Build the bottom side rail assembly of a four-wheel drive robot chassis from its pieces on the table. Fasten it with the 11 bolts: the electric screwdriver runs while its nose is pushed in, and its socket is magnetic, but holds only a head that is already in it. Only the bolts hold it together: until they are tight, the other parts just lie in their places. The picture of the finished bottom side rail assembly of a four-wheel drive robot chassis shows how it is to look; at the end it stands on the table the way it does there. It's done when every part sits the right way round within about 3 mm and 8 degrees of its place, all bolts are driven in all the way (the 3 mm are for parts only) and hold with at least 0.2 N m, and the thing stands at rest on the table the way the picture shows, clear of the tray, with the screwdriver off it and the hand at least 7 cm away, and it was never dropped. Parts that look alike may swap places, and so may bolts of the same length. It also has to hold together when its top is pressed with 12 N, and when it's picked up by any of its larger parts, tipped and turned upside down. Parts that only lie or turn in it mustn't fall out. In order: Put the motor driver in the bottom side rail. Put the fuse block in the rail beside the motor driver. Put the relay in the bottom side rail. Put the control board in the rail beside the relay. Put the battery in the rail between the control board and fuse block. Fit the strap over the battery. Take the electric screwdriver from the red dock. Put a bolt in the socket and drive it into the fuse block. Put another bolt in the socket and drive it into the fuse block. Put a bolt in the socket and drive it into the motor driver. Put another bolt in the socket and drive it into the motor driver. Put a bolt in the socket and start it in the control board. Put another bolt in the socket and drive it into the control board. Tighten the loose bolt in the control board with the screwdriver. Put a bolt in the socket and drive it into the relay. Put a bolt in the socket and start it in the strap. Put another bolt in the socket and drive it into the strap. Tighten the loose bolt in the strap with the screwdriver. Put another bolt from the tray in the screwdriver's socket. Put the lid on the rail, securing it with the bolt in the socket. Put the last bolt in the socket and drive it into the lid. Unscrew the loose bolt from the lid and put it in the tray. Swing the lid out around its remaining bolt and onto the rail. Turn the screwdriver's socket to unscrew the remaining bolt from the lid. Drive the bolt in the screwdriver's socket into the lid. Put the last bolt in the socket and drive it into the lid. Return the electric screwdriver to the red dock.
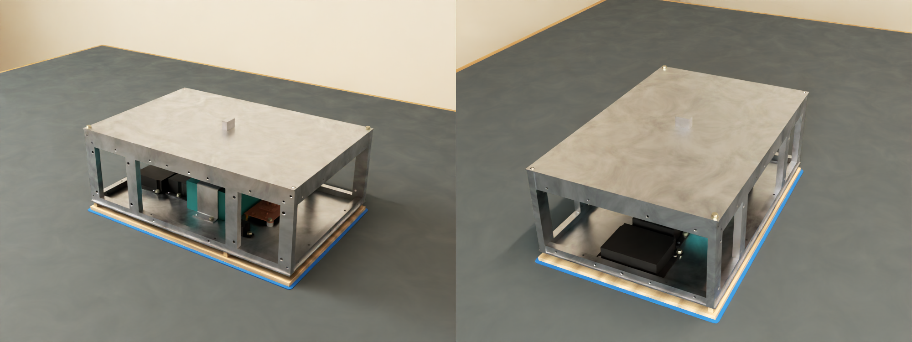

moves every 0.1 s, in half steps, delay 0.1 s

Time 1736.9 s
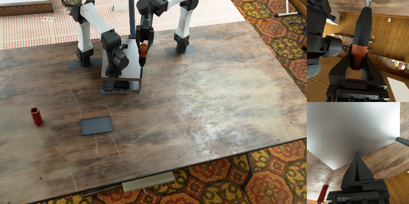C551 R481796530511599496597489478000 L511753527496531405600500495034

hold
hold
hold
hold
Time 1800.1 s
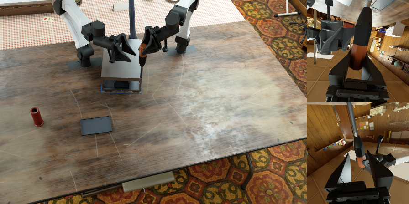C551 R497767531593500464536498593050 L510753526414532459543500410034

R532498489
R540500487498502499500
R542500488
R539500489
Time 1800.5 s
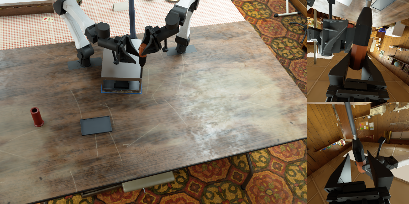C551 R504767529593500463537499593050 L510753526414532459543500410034

R532498489
R522498491
R514498494
hold
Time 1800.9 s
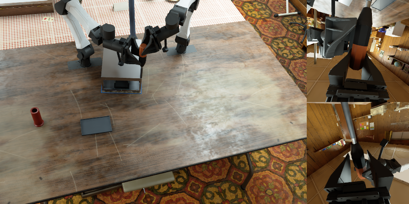C551 R509767527593500463537499593050 L510753526414532459543500410034

R503498499500502500500
hold
R500500500500500500460
R498500499500500500460
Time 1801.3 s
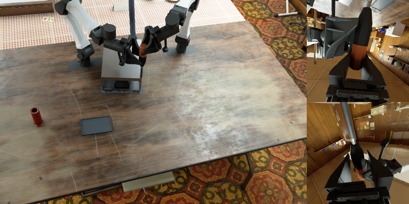C551 R510767527593500463537499593050 L510753526414532459543500410034

R500500500500500500460
hold
hold
hold
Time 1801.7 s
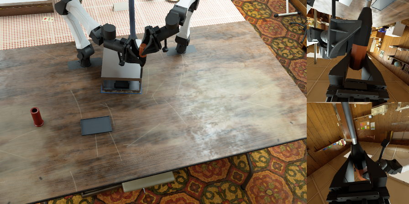C551 R510767527592500462538499592034 L509753526414532459543500410034

hold
hold
hold
hold
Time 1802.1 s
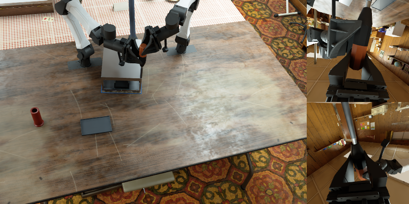C551 R510767527592500462538499592034 L509753526414532459543500410034

hold
hold
hold
hold
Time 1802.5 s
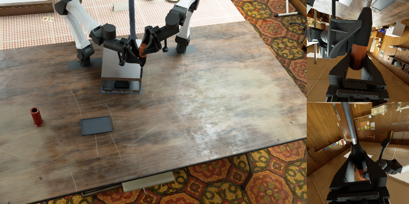C551 R510767527592500462538499592034 L509753526414532459543500410034

hold
hold
hold
hold
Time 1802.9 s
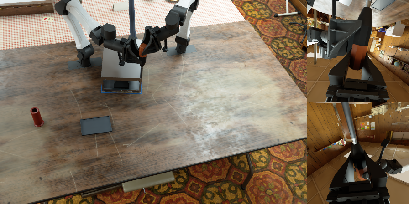C551 R510767527592500462538499592034 L509753526414532459543500410034

hold
hold
hold
hold
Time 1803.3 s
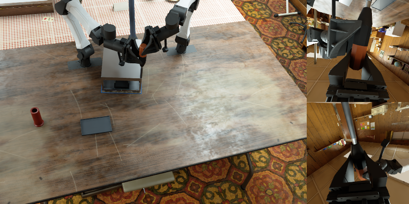C551 R510767527592500462538499592034 L509753526414532459543500410034

hold
hold
hold
hold
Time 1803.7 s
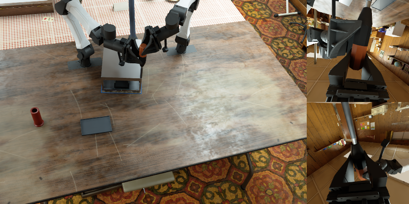C551 R510767527592500462538499592034 L510753526414532459543500410034

hold
hold
hold
hold
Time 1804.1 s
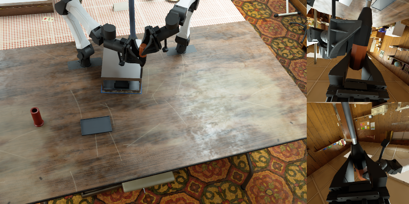C551 R510767527592500462538499592034 L510753526414532459543500410034

hold
hold
hold
hold
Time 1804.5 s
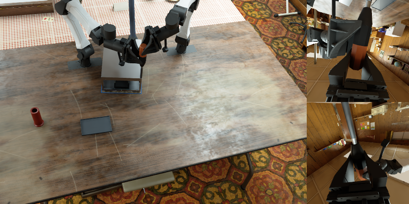C551 R510767527592500462538499592034 L510753526414532459543500410034

hold
hold
hold
hold
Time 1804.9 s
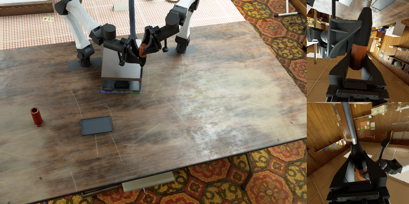C551 R510767527592500462538499592034 L510753526414532459543500410034

hold
hold
hold
hold
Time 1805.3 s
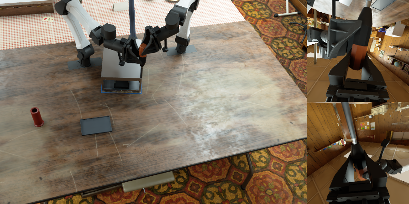C551 R510767527592500462538499592034 L510753526414532459543500410034

hold
hold
hold
hold
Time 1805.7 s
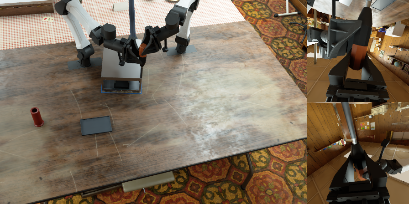C551 R510767527592500462538499592034 L510753526414532459543500410034

hold
hold
hold
hold
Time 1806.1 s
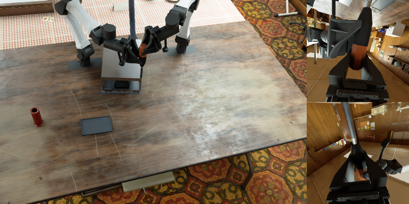C551 R510767527592500462538499592034 L510753526414532459543500410034

hold
hold
hold
hold
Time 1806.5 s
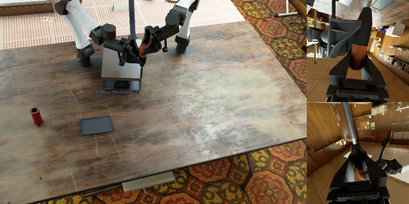C551 R510767527592500462538499592034 L510753526414532459543500410034

hold
hold
hold
R501498503 L496492507
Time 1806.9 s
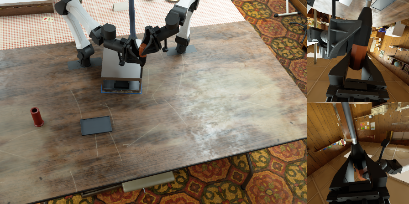C551 R510767527592500462538499592034 L510753526414532459543500410034

R501490503497498496500 L497498510509500505500
R500480500495498493500 L501504512512500504500
R502470501492498489500 L502510514513500502500
R503462499488498487500 L503514517515498501500
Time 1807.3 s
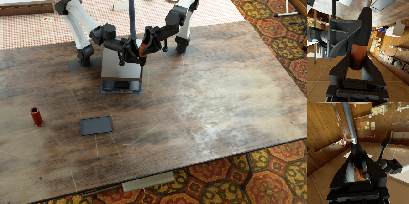C551 R510767527593500462538499592034 L510753526414532459543500410034

R503460499 L502516514
L502516514518500500526
hold
hold
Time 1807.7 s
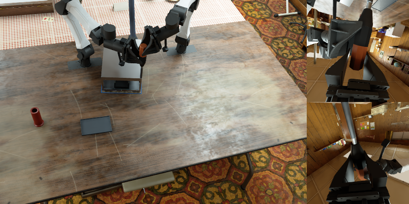C551 R510767527593500462538499593034 L510754527414533460543503410054

hold
hold
hold
hold
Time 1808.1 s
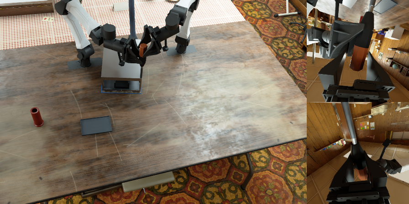C551 R510767527593500462538499593034 L510754528415534460543505410060

hold
hold
hold
hold
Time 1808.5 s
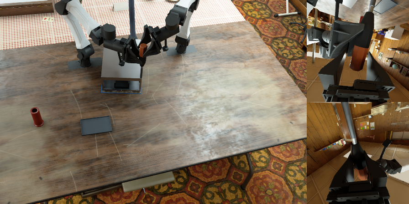C551 R510767527593500462538499593034 L510754528415534460544505410060

hold
hold
hold
hold
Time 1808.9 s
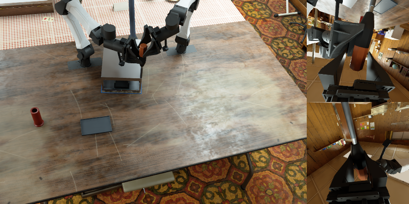C551 R510767527593500462538499593034 L510754528415534460544505410060

L501506507504500500500
hold
hold
hold
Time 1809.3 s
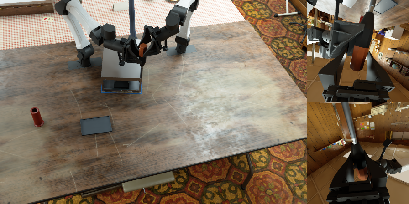C551 R510767527593500462538499593034 L510754528415533460544505410060

hold
hold
hold
hold
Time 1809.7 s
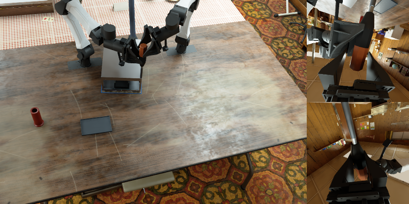C551 R510767527593500462538499593034 L510754528415533460544505410060

hold
hold
hold
hold
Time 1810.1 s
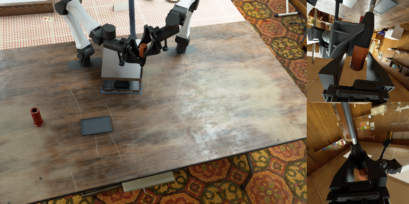C551 R510767527593500462538499593034 L510754528415533460544505410060

hold
hold
hold
hold
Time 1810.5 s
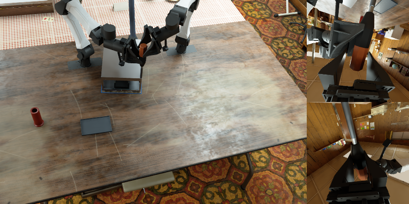C551 R510767527593500463537499593034 L510754528415533460544505410060

hold
hold
hold
hold
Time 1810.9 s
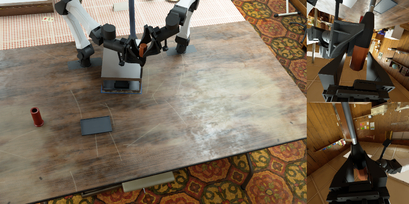C551 R510767527593500463537499593034 L510754528415533460544505410060

hold
hold
hold
hold
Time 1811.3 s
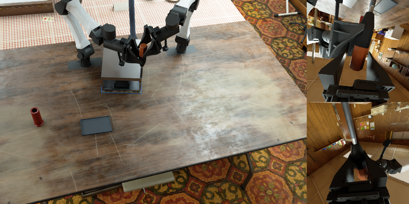C551 R510767527593500463537499593034 L510754528415533460544505410060

hold
hold
hold
hold
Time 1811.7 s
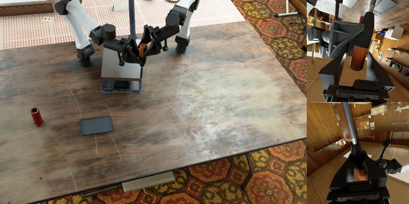C551 R510767527593500463537499593034 L510754528415533460544505410060

hold
hold
hold
hold
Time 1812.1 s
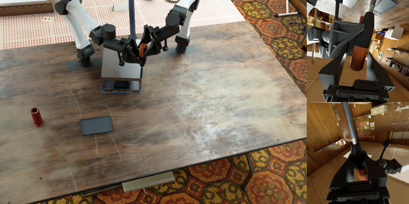C551 R510767527593500463537499593034 L510754528415533460544505410060

hold
hold
hold
hold
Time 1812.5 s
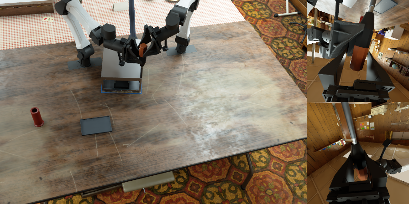C551 R510767527593500463537499593034 L510754528415533460544505410060

hold
hold
hold
hold
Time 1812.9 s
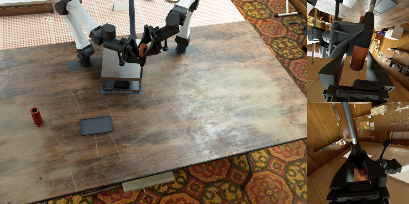C551 R510767527593500463537499593034 L510754528415533460544505410060

hold
hold
hold
hold
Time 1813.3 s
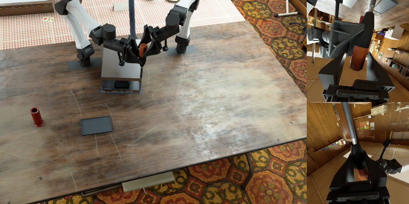C551 R510767527593500463537499593034 L510754528415533460544505410060

L505506507505500498503
L514500512505500498503
L525496517504500500491
L531492518
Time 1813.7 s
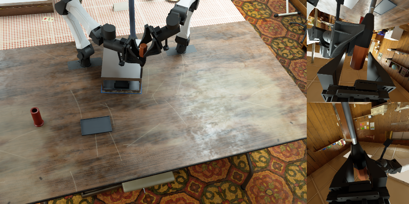C551 R510767527593500463537499593034 L511754529415534461544506410054

L533488514502500501496
L533490514
L535490515501502498496
L534488517
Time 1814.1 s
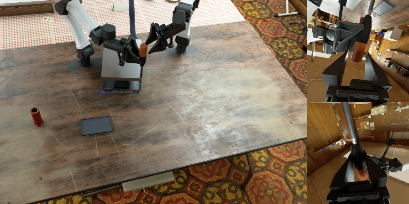C551 R510767527593500463537499593034 L518752532415534460544508411046

L529488517
L519490512
hold
hold
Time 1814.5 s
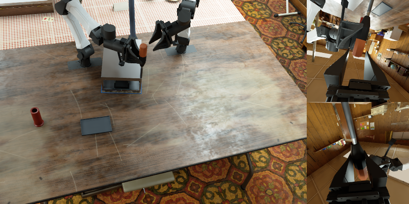C551 R510767527593500463537499593034 L522750534415534461544507410046

L499500502500500500496
hold
hold
hold
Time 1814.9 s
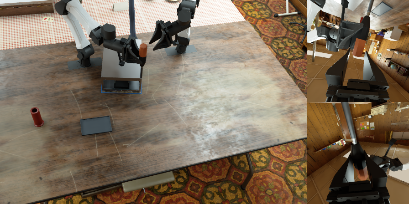C551 R510767527593500463537499593034 L522749534415534461544507410042

hold
hold
hold
hold
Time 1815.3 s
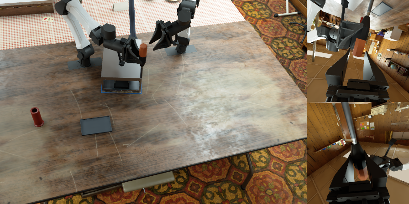C551 R510767527593500463537499593034 L522750534415534461544507410042

hold
hold
hold
hold
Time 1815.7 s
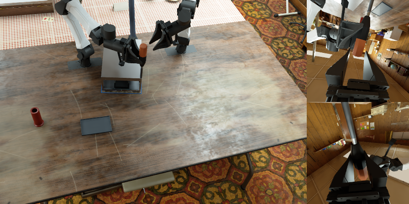C551 R510767527593500463537499593034 L522750534415534461544507410042

hold
hold
hold
hold
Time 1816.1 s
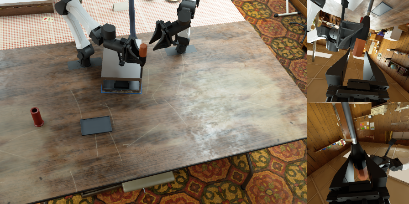C551 R510767527593500463537499593034 L522750534415534461544507410042

hold
hold
hold
hold
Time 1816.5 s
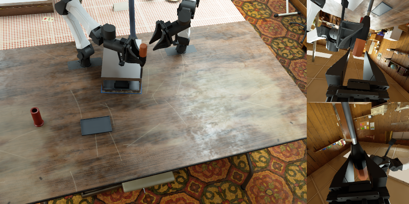C551 R510767527593500463537499593034 L522750534415534461544507410042

hold
hold
hold
hold
